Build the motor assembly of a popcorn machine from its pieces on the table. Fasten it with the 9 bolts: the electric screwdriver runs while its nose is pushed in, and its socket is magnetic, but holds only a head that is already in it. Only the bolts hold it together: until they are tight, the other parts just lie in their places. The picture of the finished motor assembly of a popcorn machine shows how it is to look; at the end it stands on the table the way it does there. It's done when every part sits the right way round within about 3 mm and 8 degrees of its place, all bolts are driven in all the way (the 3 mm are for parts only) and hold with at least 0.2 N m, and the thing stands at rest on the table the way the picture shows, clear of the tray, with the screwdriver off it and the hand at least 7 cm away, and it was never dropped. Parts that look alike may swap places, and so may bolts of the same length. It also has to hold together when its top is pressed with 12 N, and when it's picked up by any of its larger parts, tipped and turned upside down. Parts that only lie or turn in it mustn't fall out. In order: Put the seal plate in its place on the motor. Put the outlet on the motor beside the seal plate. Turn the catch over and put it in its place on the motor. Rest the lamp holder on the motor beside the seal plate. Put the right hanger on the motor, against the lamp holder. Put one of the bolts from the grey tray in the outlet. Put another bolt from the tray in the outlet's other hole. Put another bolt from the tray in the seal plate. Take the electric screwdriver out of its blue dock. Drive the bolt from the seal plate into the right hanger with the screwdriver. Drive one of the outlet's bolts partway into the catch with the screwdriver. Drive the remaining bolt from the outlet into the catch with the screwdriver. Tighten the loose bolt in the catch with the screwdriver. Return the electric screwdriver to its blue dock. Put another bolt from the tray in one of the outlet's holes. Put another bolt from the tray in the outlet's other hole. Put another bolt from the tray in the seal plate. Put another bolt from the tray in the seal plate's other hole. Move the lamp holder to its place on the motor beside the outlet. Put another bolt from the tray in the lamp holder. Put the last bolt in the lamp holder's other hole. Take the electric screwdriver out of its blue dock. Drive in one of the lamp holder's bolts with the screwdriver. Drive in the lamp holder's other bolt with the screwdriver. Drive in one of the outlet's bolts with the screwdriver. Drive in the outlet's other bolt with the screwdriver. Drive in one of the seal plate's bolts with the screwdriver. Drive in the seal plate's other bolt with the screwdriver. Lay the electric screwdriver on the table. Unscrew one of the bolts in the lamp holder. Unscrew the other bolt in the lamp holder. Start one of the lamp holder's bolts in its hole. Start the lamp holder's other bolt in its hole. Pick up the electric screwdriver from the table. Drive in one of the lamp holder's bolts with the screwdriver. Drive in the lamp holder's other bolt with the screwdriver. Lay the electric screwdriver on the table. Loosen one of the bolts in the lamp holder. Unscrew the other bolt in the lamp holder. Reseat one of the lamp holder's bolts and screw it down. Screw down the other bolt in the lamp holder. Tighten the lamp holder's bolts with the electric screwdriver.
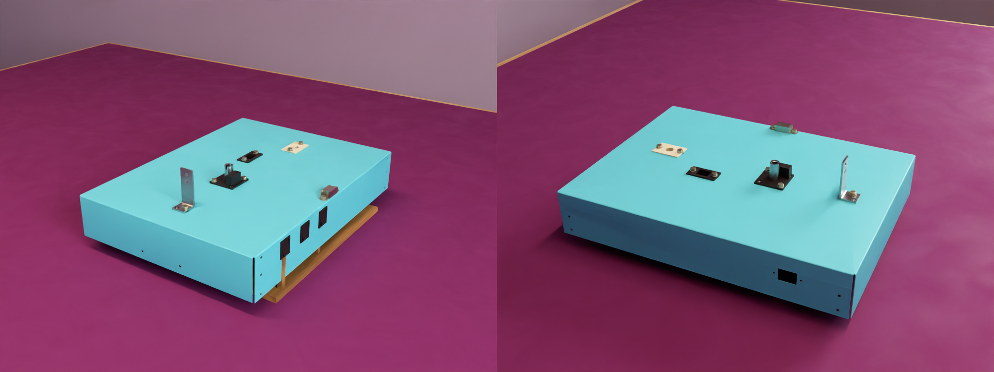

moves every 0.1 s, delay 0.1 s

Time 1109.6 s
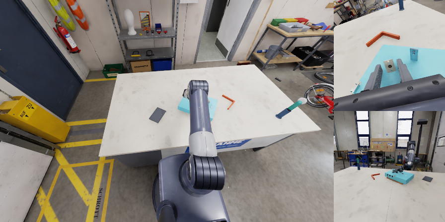C554 R591688421588547509510500401037e537597358 E494554

hold
R500500499500500500494
hold
R500499499500500500494
hold
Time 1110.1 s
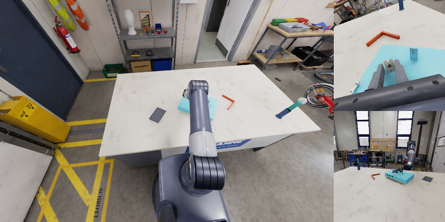C554 R591688420588547509510500401021e536598358 E494554

R500499499500500500494
hold
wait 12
R500497499
R499488499500500501500
R494481500501501504500
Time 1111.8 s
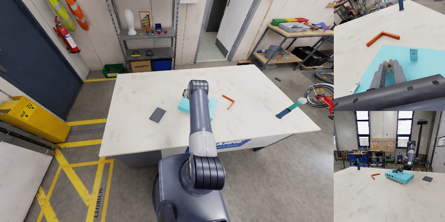C554 R591686420588547509511500401021e536595358 E494554

R483482502504505511500
R473485504505508517500
R470489505506509520500
R469493505507510522500
R469497506507510522500
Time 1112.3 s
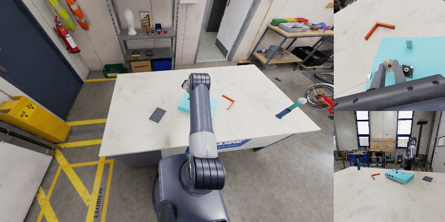C554 R579680422573568505497510401021e534585355 E494554

R469499506506510522500
R470501506506510522500
R469501506507510523500
R467501507507510522500
R466502507506509521500
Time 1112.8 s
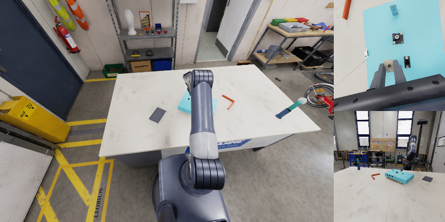C554 R561680426540592504473516405021e535579353 E494554

R469506506506508519500
R476510504505506515500
R488512501502503508500
R497512500501501503500
R500507499
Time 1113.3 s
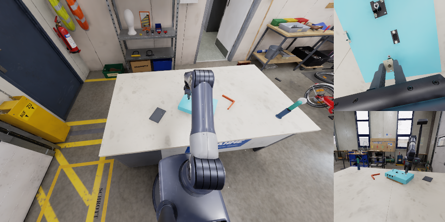C554 R549685429516598508459514410021e536579353 E494554

hold
hold
hold
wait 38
R500501501500501499500
R500502502501501498500
